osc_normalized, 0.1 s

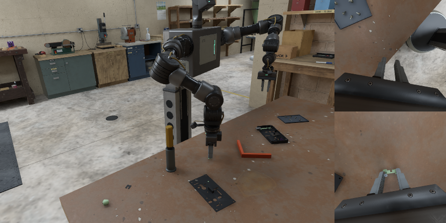R 421 -483 24, -3 3 -100, -46 88 4, 32. L 440 239 141, 0 0 -100, -98 -18 0, 24. Base. Camera 839 -1295 624, -59 71 -39, 78 62 -5

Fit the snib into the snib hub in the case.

[0.000, 0.009, 0.056, 0.011, 0.003, 0.007, 0.52, 0.009, -0.024, -0.004, -0.056, 0.015, 0.174, 0.77, 0.000, 0.000, 0.000]
